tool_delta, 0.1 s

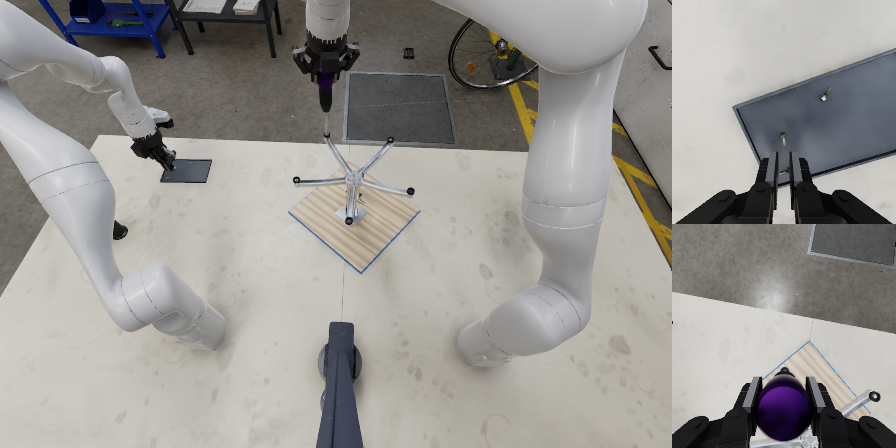R -24 429 638, -6 93 37, 99 1 14, 36. L -539 763 672, 0 100 0, 94 0 -34, 9. Camera 1570, 0 86 51, 100 0 0

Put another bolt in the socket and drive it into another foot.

R500501501500500500491 L500500500500500500501
